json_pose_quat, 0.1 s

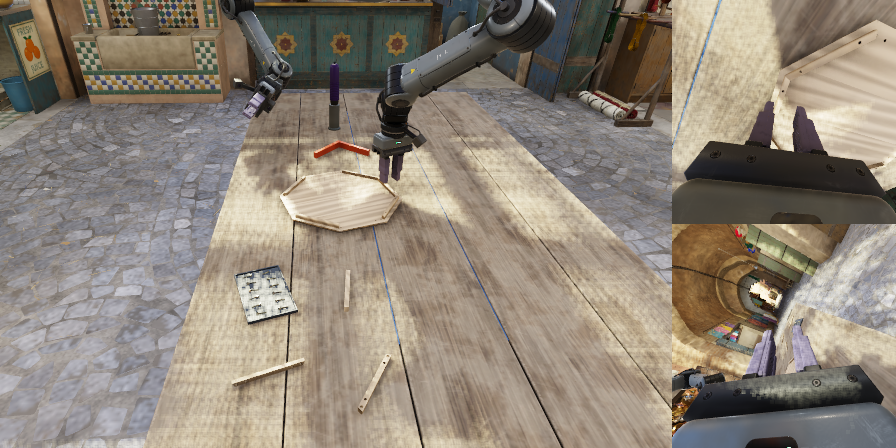R 258 -197 183, 87 50 0, 29 -50 -82, 26. L 161 227 60, 0 -1 -100, 92 -40 0, 29. Base. Camera 1108 771 595, -67 -51 -54, -61 79 1
{"right": {"position": [0.258, -0.197, 0.183], "rotation": [0.478, -0.691, 0.153, -0.520], "gripper": 0.026}, "left": {"position": [0.161, 0.227, 0.060], "rotation": [0.004, 0.837, 0.548, -0.003], "gripper": 0.029}, "base": [0.000, 0.000, 0.000]}

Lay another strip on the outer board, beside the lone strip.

{"left": {"position": [0.180, 0.241, 0.066], "rotation": [0.004, 0.792, 0.611, -0.002], "gripper": 0.024}}
